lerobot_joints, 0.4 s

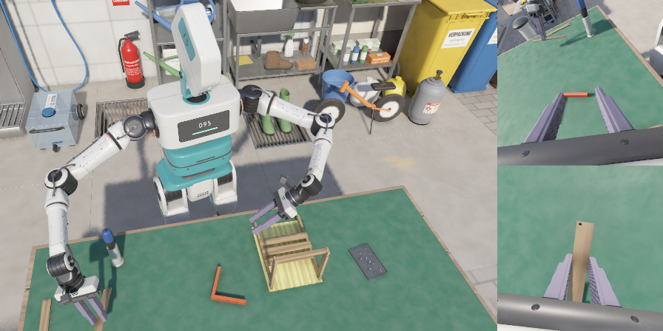R joints 43 70 -50 68 -88 62 7, 517 -542 95, 34 16 -93, -27 -93 -26, 29. L joints 80 47 -89 90 -48 57 -90, 475 57 232, -11 -79 -61, -92 31 -24, 57. Torso joints 404. Base. Camera 1206 -378 1395, -62 34 -71, 44 90 4
{"right_j1.pos": 42.9, "right_j2.pos": 70.3, "right_j3.pos": -49.5, "right_j4.pos": 67.7, "right_j5.pos": -88.5, "right_j6.pos": 62.3, "right_j7.pos": 7.1, "right_grip.pos": 23, "left_j1.pos": 79.7, "left_j2.pos": 46.5, "left_j3.pos": -89.4, "left_j4.pos": 90.1, "left_j5.pos": -47.8, "left_j6.pos": 57.4, "left_j7.pos": -89.9, "left_grip.pos": 44, "t1.pos": 404.1, "forward.pos": 0.0, "left.pos": 0.0, "turn_left.pos": 0.0}

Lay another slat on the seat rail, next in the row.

{"right_j1.pos": 40.4, "right_j2.pos": 72.4, "right_j3.pos": -45.7, "right_j4.pos": 76.3, "right_j5.pos": -74.2, "right_j6.pos": 65.0, "right_j7.pos": 22.3, "right_grip.pos": 15, "left_j1.pos": 71.5, "left_j2.pos": 43.9, "left_j3.pos": -82.6, "left_j4.pos": 87.5, "left_j5.pos": -40.1, "left_j6.pos": 54.9, "left_j7.pos": -100.7, "left_grip.pos": 44, "t1.pos": 404.1, "forward.pos": 0.0, "left.pos": 0.0, "turn_left.pos": 0.0}
